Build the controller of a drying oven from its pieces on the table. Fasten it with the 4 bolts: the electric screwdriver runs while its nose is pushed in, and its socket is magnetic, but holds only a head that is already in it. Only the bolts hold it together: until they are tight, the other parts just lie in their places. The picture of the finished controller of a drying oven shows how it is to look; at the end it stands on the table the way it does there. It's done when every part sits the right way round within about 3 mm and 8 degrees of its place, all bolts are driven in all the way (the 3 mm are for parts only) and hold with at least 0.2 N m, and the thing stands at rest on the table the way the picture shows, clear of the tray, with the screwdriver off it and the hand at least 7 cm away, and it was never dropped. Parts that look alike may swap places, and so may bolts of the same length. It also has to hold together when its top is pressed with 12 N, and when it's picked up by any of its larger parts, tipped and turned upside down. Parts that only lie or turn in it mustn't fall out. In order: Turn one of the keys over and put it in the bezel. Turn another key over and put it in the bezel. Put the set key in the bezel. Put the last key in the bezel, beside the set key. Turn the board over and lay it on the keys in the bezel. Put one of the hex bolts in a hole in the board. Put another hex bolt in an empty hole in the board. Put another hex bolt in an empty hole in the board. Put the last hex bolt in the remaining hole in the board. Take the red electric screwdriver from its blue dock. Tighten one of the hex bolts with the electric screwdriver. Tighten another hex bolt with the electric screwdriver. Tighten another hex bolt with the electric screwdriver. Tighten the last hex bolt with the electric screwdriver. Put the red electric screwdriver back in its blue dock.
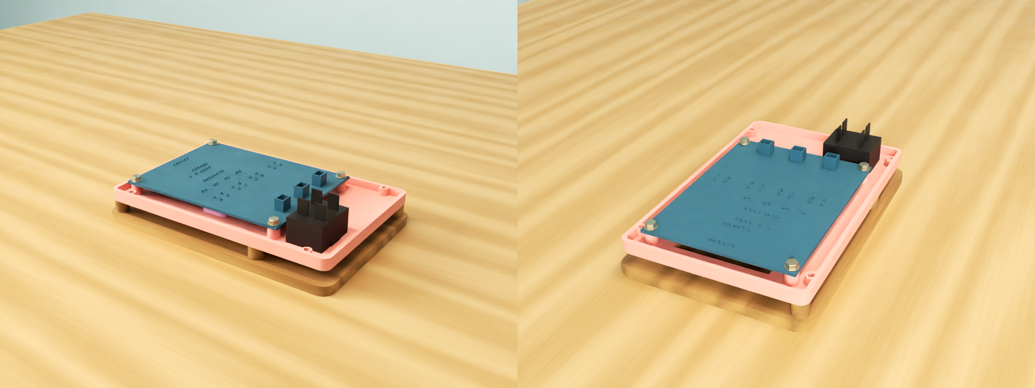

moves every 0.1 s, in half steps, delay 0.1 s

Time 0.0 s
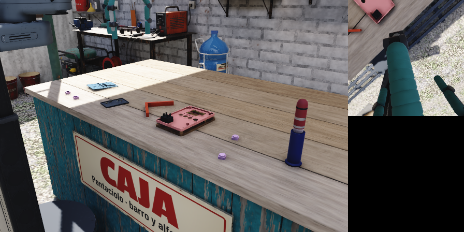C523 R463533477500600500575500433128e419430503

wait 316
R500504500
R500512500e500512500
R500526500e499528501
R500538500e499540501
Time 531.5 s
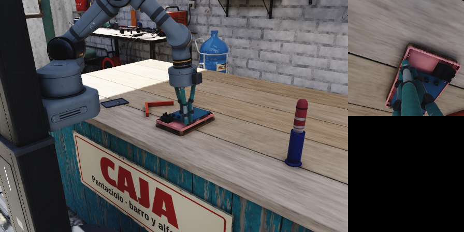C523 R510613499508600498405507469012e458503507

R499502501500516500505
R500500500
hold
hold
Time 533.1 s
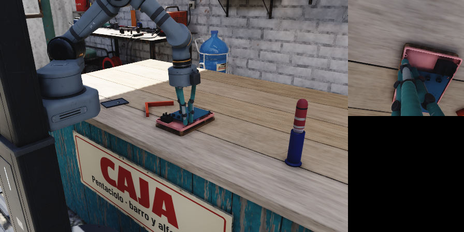C523 R510613499507600497403507479017e458503507

hold
hold
hold
hold
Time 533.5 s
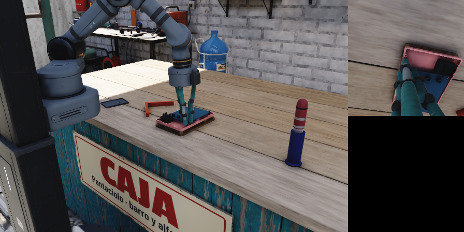C523 R510613499507600497403507479017e458503507

hold
hold
hold
hold
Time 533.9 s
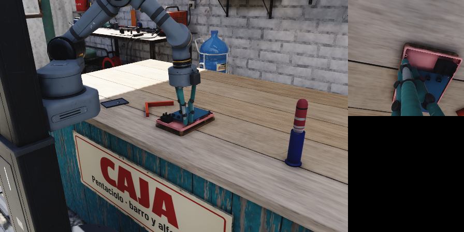C523 R510613499508600497403507479017e458503507

hold
hold
hold
hold
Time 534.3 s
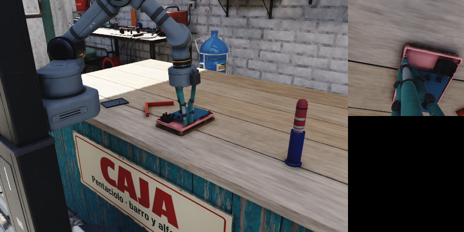C523 R510613499508600497403507479017e458503507

hold
hold
hold
hold
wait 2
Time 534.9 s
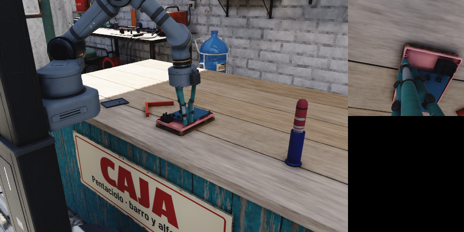C523 R510613499508600497403507479017e458503507

hold
hold
hold
hold
hold
